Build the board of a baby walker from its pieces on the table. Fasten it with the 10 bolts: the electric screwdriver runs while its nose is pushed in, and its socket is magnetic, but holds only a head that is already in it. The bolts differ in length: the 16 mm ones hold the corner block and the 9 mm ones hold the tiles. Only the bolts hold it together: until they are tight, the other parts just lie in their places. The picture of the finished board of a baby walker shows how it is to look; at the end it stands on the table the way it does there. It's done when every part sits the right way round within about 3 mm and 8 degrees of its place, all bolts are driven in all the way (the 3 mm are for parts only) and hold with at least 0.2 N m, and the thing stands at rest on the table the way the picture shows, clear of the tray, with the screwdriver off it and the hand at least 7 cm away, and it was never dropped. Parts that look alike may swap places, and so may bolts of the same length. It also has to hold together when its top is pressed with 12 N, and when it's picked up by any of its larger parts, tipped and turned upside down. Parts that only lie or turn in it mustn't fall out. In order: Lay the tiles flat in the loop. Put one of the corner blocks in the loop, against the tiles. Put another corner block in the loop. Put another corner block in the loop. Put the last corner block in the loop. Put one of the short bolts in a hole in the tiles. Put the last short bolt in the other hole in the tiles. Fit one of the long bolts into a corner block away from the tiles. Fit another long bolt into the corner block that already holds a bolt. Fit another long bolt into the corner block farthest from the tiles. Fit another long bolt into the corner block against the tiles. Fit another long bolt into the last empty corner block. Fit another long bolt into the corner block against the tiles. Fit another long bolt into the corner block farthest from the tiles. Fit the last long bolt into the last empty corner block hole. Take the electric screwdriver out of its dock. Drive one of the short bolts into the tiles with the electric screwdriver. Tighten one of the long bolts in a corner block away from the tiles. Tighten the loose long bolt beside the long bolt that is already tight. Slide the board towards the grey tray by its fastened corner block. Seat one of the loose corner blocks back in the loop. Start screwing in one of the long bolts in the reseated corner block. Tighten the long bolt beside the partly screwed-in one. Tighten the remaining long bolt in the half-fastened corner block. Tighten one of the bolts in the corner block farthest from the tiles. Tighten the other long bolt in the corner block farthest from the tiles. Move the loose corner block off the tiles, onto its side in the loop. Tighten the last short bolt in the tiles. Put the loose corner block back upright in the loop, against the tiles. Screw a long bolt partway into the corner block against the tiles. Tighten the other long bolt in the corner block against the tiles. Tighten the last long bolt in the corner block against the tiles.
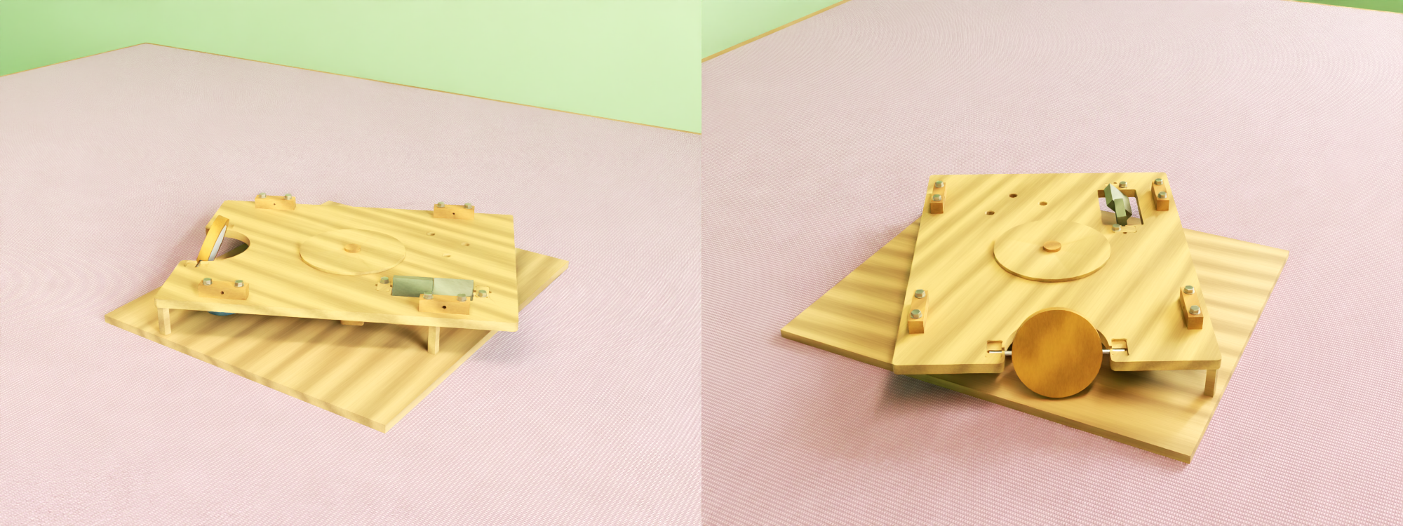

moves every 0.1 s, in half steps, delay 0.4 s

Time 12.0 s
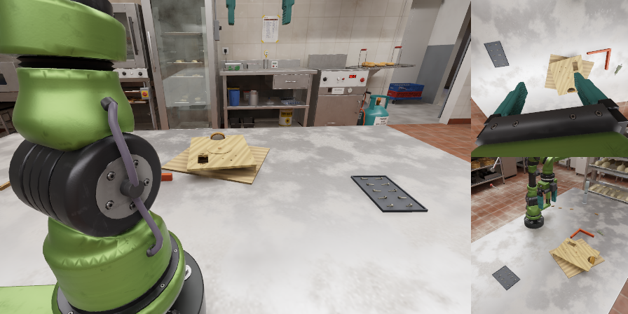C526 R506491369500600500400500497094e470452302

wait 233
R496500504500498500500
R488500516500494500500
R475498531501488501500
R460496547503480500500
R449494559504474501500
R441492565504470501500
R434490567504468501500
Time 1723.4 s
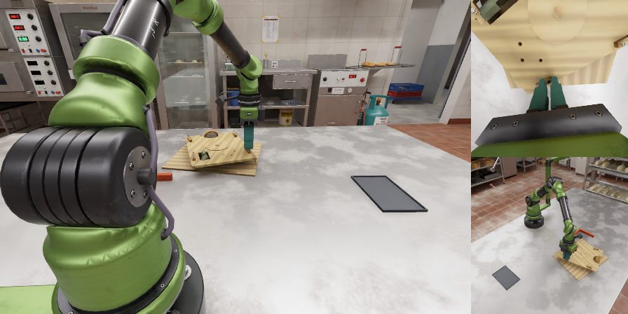C526 R505571408500600500503500600011e469477348

R499500504500422500500
R499500501499424499500
R499500501499424499500
R497500500500422500500
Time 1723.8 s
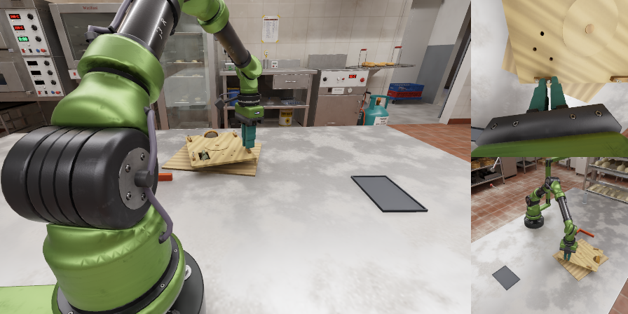C526 R504571408500600500450500587011e473477347

R497500500500422500500
R497500500500422500500
R497500500500422500500
R496500499500424500500
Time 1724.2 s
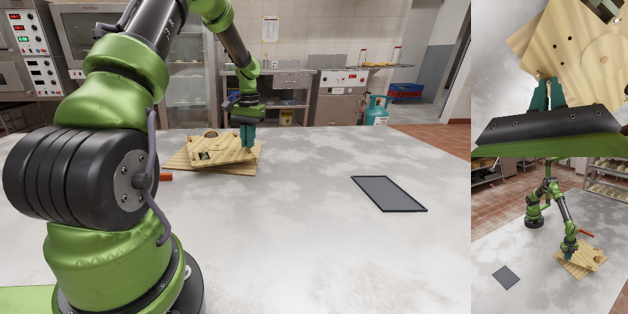C526 R504571409501600500411501546011e477477346

R494500497500424500500
R496500499500422500500
R499500499499422499500
R497500497499422499500
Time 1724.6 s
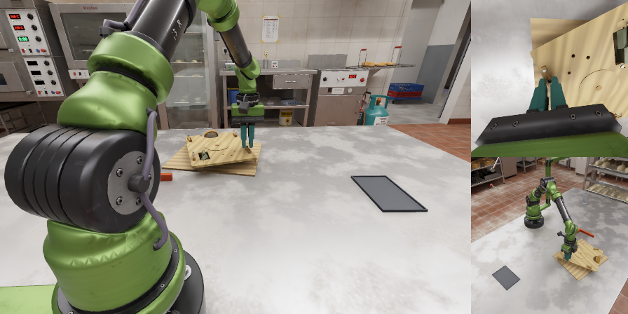C526 R504571409500600500400501490011e481476344

R497500497500422500500
R498500496500424500500
R497500497500424500500
R499500499500422500500
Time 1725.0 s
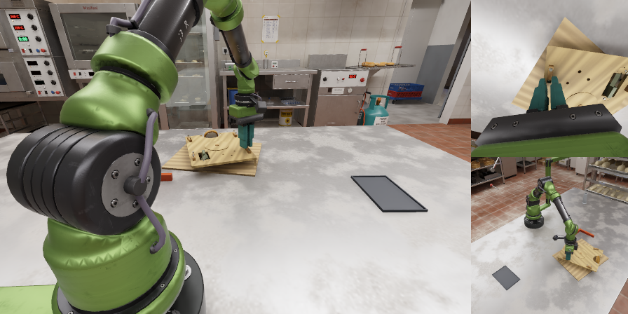C526 R503571409501600500422501438011e484476343

R500502497500422500500
R501502496499422499500
R501500496499422499500
R501500496500424500500
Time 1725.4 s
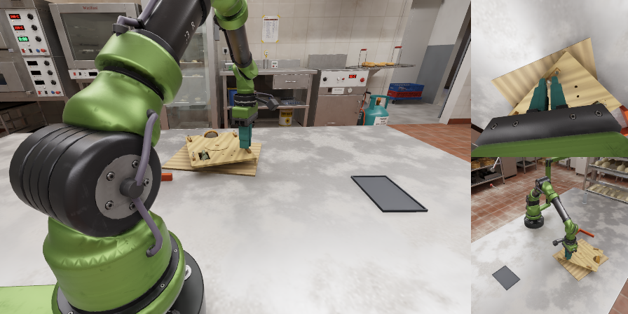C526 R502571408500600500468501405011e487475341

R501500496499428501500
R501500496500442500500
R500498497500460500500
R501498499500480500500
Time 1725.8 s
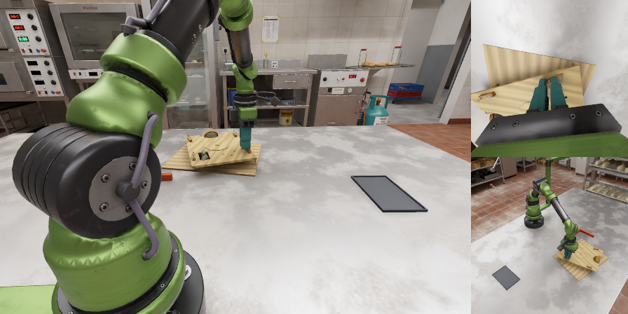C526 R502571408501600500518500402011e491476340

hold
hold
hold
hold
